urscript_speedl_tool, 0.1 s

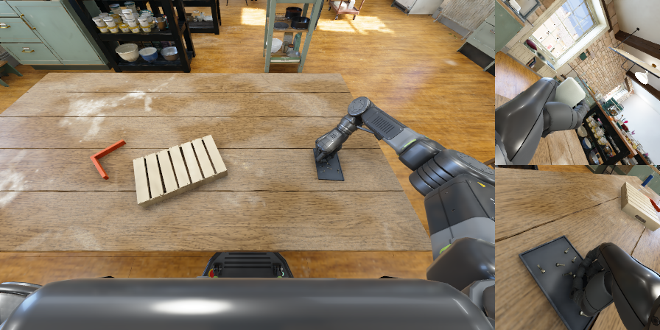R 316 566 372, 7 99 -15, -92 1 -39, 0, tips 18 40 104, 19 54 105, 7 45 63, -10 43 56, -22 42 51. L -841 216 317, 0 -7 100, 99 13 1, 0, tips 36 -65 102, 20 -35 72, 5 -34 72, -9 -30 68, -21 -28 67. Base. Head 0 53. Camera 1322, 0 85 53, 100 0 0

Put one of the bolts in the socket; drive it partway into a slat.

speedl(in_tool([0.003, 0.008, -0.049, 0.00, 0.00, 0.00]), a=5) # right
rq_move(255) # right
set_thumb([0.000, 0.000, 0.000]) # right
set_index([0.000, 0.000, 0.000]) # right
set_middle([0.000, 0.000, 0.000]) # right
set_ring([0.000, 0.000, 0.000]) # right
set_little([0.000, 0.000, 0.000]) # right
speedl(in_tool([0.037, 0.130, 0.028, -0.18, 0.15, -0.25]), a=5) # left
rq_move(255) # left
set_thumb([0.000, 0.000, 0.000]) # left
set_index([0.000, 0.000, 0.000]) # left
set_middle([0.000, 0.000, 0.000]) # left
set_ring([0.000, 0.000, 0.000]) # left
set_little([0.000, 0.000, 0.000]) # left
set_base([0.000, 0.000, 0.00])
set_head([0.00, 0.00])
